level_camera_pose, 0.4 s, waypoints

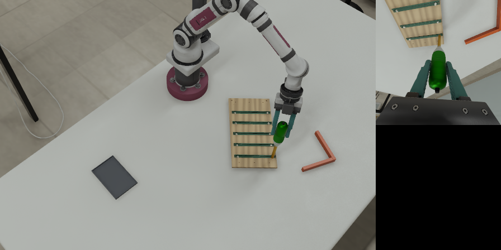R 311 1164 740, -7 94 -35, 97 -1 -23, 35. Camera 1345, 0 83 55, 100 0 0
R578791435493594465597499477035

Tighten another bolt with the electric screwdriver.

R581791436486592464597505476000
